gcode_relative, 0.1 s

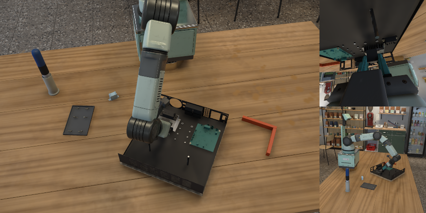R 458 -77 83, -57 35 -74, -53 -85 1, 30. Camera 1050 -164 892, -64 8 -76, 15 99 -2

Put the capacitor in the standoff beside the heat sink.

G91 G1 X0.3 Y-1.0 Z-4.4 A0.2 B0.0 C-0.1 S23.6
